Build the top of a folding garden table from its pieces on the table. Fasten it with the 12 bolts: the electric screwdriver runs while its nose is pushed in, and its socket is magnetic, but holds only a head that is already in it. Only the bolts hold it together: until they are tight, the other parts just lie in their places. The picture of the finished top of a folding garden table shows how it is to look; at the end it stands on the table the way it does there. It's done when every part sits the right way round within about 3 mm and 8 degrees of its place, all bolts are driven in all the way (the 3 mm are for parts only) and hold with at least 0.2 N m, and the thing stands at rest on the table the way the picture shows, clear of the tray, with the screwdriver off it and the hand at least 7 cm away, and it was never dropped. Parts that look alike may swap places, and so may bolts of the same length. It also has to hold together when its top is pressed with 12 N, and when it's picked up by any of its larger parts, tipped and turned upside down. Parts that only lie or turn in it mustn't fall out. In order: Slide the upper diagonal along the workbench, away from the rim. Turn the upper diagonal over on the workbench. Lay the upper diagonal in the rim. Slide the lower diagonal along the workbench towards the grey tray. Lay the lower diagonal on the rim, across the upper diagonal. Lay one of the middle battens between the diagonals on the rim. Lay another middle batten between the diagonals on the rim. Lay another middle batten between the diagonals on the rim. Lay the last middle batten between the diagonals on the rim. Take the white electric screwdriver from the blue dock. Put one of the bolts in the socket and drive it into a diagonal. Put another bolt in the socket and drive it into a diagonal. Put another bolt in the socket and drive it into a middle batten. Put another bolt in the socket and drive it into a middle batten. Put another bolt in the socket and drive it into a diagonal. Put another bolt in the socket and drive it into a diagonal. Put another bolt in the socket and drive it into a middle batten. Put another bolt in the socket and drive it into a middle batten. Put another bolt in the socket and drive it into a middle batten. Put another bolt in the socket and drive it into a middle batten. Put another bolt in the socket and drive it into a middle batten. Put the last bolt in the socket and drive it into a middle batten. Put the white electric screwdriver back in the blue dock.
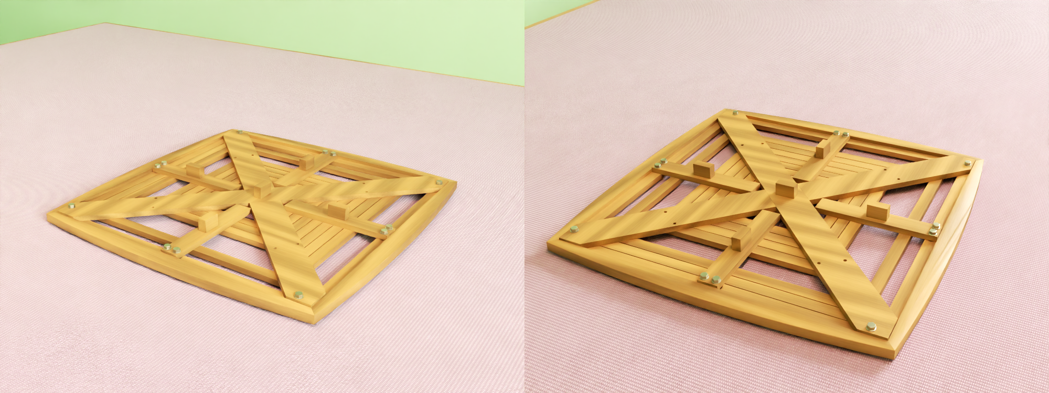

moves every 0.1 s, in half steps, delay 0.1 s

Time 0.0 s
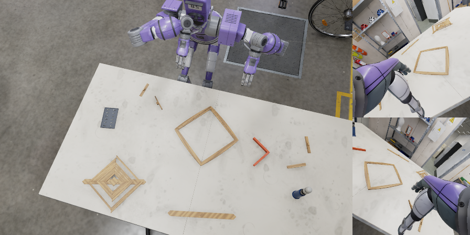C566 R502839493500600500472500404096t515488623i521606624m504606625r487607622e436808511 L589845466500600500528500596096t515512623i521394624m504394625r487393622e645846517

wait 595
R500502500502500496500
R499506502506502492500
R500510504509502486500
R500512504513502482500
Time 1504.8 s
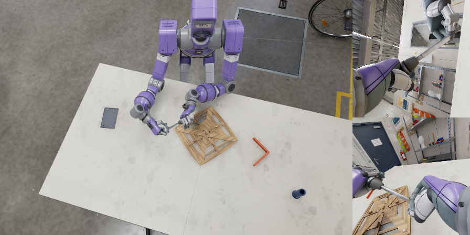C566 R476890403581557512515500401000t518541606i519553607m507545565r490543558e455894485 L508868394532525409563567540000t535436602i520462567m505462566r490465560e571897481

Lm500492494
hold
R501500503e507502499
hold
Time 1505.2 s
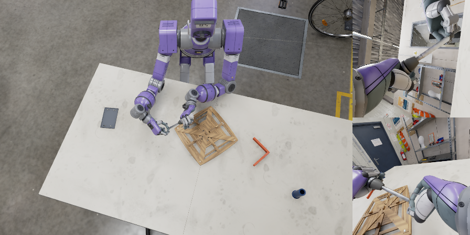C566 R477890403581557512515500401000t518541606i519553607m507545565r490543558e455894484 L508868394532525409563567540000t535436602i520462567m505463566r490465560e571897481

R501500503 Lr499492494
R499498502
R499498502
Rt501503498
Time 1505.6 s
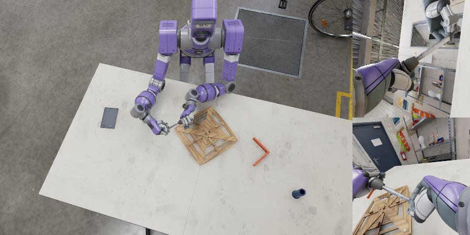C566 R477890404581557513515500401000t518541606i519554607m507545565r490543558e456894484 L508868394532525409563567540000t535436602i520462567m505462566r490465560e571897481

R499498497
Lm501492494
R501498498 Lr500493493
Rt500503499
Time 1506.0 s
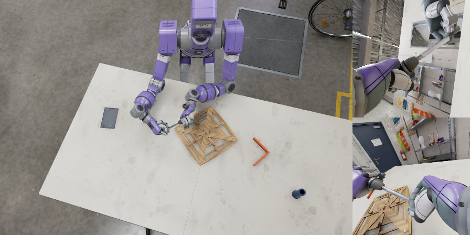C566 R477889403581557513515500401000t518541606i519554607m507545565r490543558e455894484 L508868394532525409563567540000t535436602i520462567m506462566r490465560e571897481

R502498501 Lm500492494
R502498501
R500500500
R496504500
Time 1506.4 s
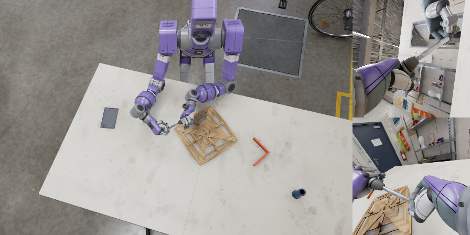C566 R477889403581557512515500401000t518541606i519554607m507545565r490543558e456894484 L508868394532525409563567540000t535436602i520462567m506462566r491465560e571897481

R491508500
R491510500
R492508498 Lm499492494
R492508498
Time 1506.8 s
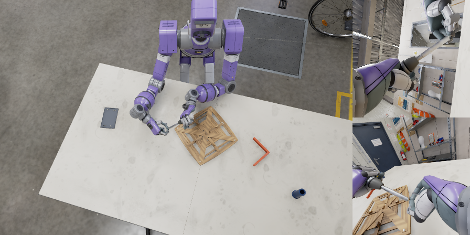C566 R476891403581557512515500401000t518541606i519554607m507545565r490543558e455894484 L508869394532525409563567540000t535436602i520462567m506462566r491465560e571897481

R494506499
hold
Ri500498500
hold
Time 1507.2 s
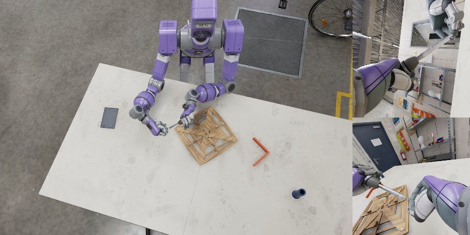C566 R475892403581557512515500401000t518542606i519552607m507545565r490543558e455894484 L508868394532525409563567540000t535436602i520462567m505463566r491465560e571897481

hold
Rt500502499
Ri500498499
Lm500492494r499493493
hold
hold
hold
hold
Li500492490
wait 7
Li501492490
hold
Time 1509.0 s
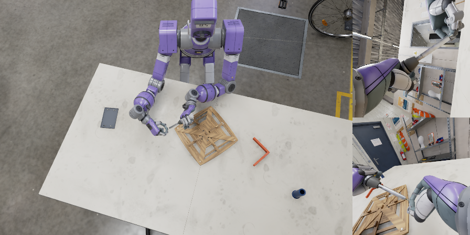C566 R475892403581557512515500401000t518542606i519552607m507545565r490543558e455894484 L508868394532525409563567540000t535436602i520462567m505463566r490465560e571897481

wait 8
Lm501492494
hold
hold
Lm500492494
Lr500492493
hold
hold
hold
Lm499492494
hold
hold
hold
hold
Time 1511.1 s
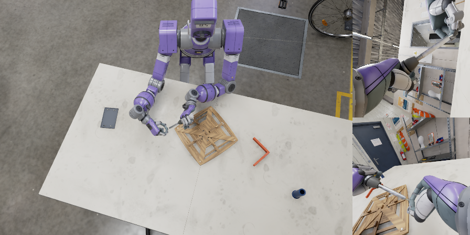C566 R475892403581557512515500401000t518542606i519552607m507545565r490543558e455894484 L508868394532525409563567540000t535436602i520462567m505463566r491465560e571897481

Li501492491
hold
Rt500501499i500499500m500499501r500499501 L510492507501500498500
Rt500498500i500502500m500500502r500498504 L523484513503498493500
R496504500t499495501i499505501m500498505r500499505 L528488525504496482500
R490508502499500502500t500495501i499505501m500500508r500499506 L528498535507496472500m500492494
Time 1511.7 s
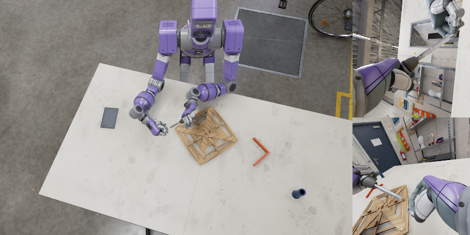C566 R474892403581557513515500401000t518540606i519554607m507544567r490541561e454894484 L512866396535524409567562542000t535436602i520462567m505463566r491465560e574897482

R488510507497498505500r500499505 L524508542508494464500
R487508514498494510500t500498500 L523506544509492462500
R486508520498492514500 L523508544509492462500r499493493
R483508525497492516500 L524508542509494462500e519500502
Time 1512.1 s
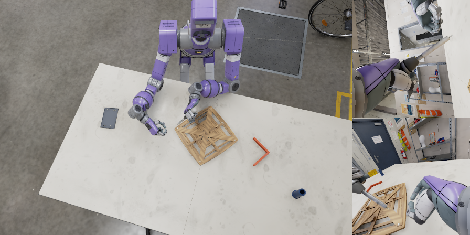C566 R471894406577563514519499402000t518536607i518557608m507544574r490540566e452894486 L517868405544518412578540548000t535436602i520462567m505463566r491465560e579898484

R483510527496490518500 L525508541511494463500
R484512528496490518500 L526506539510492465500
R486510529495490520500 L525508541510492465500
R485510531495490520500 L524508542511492463500
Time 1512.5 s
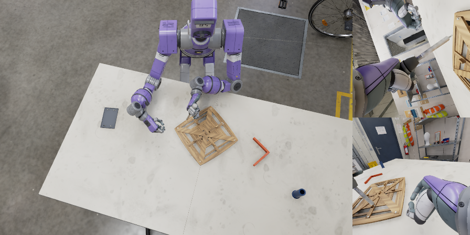C566 R468896411568571516524499403000t517536606i518557608m507544574r490540566e449894489 L522869413551512415583517552000t535436602i520462567m505463566r490465560e582898484

R487508527497490516500 L521514534510494469500
R487508523498492514500 L518524526509494477500
R489506519497494512500 L513534515504496487500e517502510
R490504515498494510500 L506536507
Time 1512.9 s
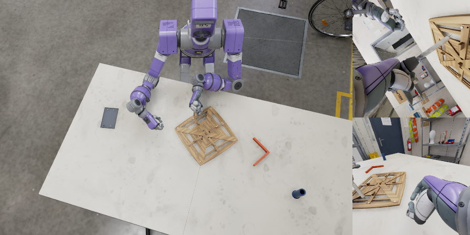C566 R465899417557580518531500405000t517536606i518557608m507544574r490540566e445895493 L527874420556505417583496556000t535436602i520462567m505463566r490465560e585899487

R494502508 L502526501
R498502504499498502500
L498500499502500501500
Lr499492494
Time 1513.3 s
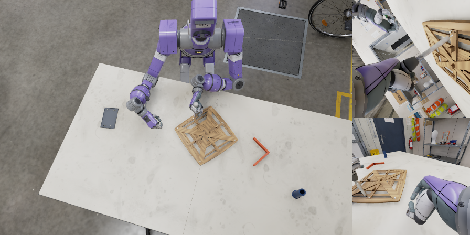C566 R464899418555582518533500405000t517536606i518557608m507544574r490540566e444894494 L527877420556505418583496556000t535436602i520462567m505463566r490465560e586899488

hold
hold
Li501492490
hold
hold
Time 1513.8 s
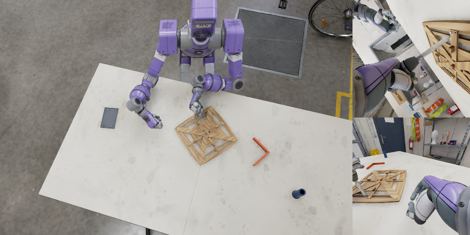C566 R464899418555582518533499405000t517536606i518557608m507544574r490540566e444894494 L527877420556505418583496556000t535436602i520462567m505463566r490465560e586899488

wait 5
Lr500493493
hold
hold
Li500492490
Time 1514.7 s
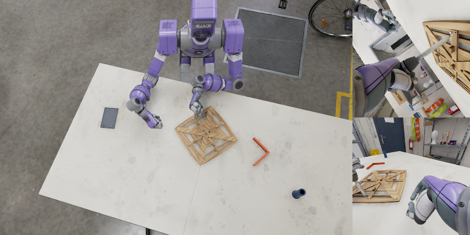C566 R464899418555582518533499405000t517536606i518557608m507544574r490540566e444894494 L527877420556505418583496556000t535436602i520462567m505463566r491465560e586899488

hold
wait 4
Lr499493493
hold
hold
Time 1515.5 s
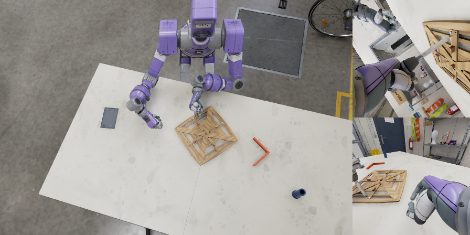C566 R464899418555582518533499405000t517536606i518557608m507544574r490540566e444894494 L527877420556505418583496556000t535436602i520462567m505463566r490465560e586899488

Li501492490m501492494
hold
hold
Lm500492494
hold
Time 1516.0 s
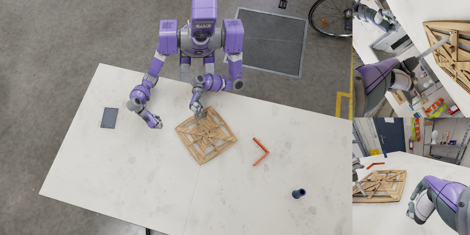C566 R464899418555582518533499405000t517536606i518557608m507544574r490540566e444894494 L527877420556505418583496556000t535436602i520462567m506463566r490465560e586899488

hold
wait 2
Lm499492494
hold
hold
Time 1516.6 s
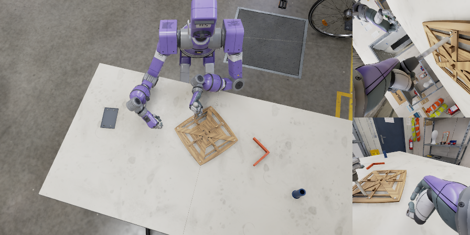C566 R464899418555582518533499405000t517536606i518557608m507544574r490540566e444894494 L527877420556505418583496556000t535436602i520462566m505463566r490465560e586899488

Lr499492494
hold
hold
hold
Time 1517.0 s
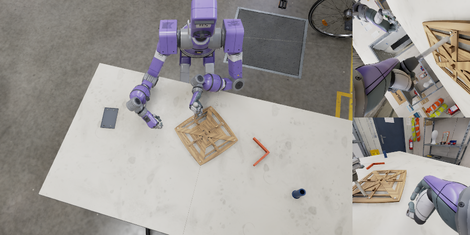C566 R464899418555582518533499405000t517536606i518557608m507544574r490540566e444894494 L527877420556505418583496556000t535436602i520462567m505463566r490465560e586899488

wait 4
Lr500492493
hold
hold
Li501492491m500492495
hold
hold
hold
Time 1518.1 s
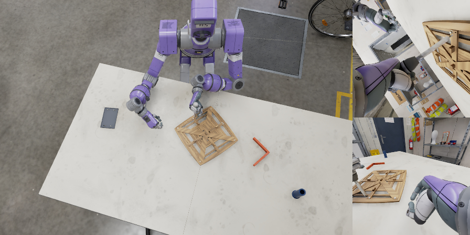C566 R464899418555582518533499405000t517536606i518557608m507544574r490540566e444894494 L527877420556505418583496556000t535436602i520462567m505462567r491465560e586899488

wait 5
Lm501492494
hold
hold
Lm500492494
